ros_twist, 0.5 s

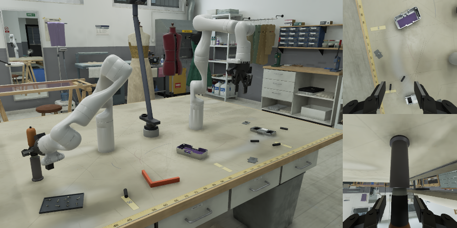R 200 -708 135, -87 -23 -42, 26 -97 0, 56. L 471 275 340, 0 -1 -100, -99 14 0, 58. Camera 1424 -866 599, -78 56 -27, 58 81 0

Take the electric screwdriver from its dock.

right_twist: {linear: {x: 0.000, y: 0.000, z: 0.000}, angular: {x: 0.00, y: 0.00, z: 0.00}}
right_gripper: {position: 0.019}
left_twist: {linear: {x: 0.000, y: 0.000, z: 0.000}, angular: {x: 0.00, y: 0.00, z: 0.00}}
left_gripper: {position: 0.058}
